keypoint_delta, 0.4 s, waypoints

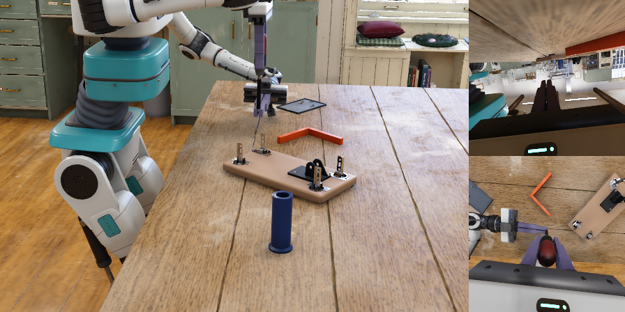R 76 391 1701, 3 100 -1, -18 0 -98, 33. L 74 534 1711, -18 9 -98, 98 1 -18, 3. Base. Camera 619, 0 36 93, 100 -1 0

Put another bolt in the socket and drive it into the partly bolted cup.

R500499500494500467506500532 L500500500505501499496501501 B500500500
